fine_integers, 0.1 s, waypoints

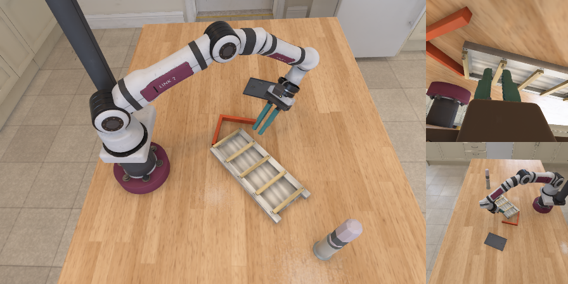R 372 118 823, -49 -38 -78, 71 -69 -11, 14. Camera 282 -392 1489, -7 57 -82, 100 3 -6
37239,11768,82302,25800,11451,-9567,1398

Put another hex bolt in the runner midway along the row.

38839,15767,82609,25099,16571,-8028,1398
